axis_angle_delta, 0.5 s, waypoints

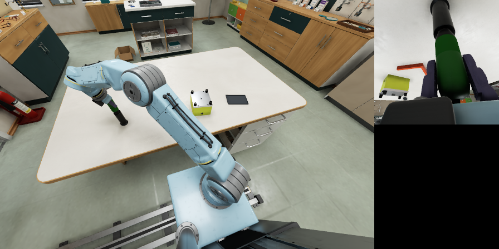R 570 393 930, 18 -19 -96, 74 67 0, 36. Base. Camera 9 163 1408, 55 -17 -81, -30 -95 0

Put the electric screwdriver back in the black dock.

position: 0.0 -0.1 -0.2; gripper: 4.7
